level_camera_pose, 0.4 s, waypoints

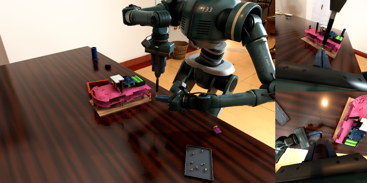R 89 392 846, 0 100 -1, -85 0 52, 31. L 96 536 838, -83 21 51, 52 0 85, 2. Base. Camera 634, 0 51 86, 100 0 0
R522598462500600499415500552031 L524634459417521551552500585002 B500500500

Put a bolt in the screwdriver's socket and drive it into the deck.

R522602462500600499415500552000 L524634460417521551552500585000
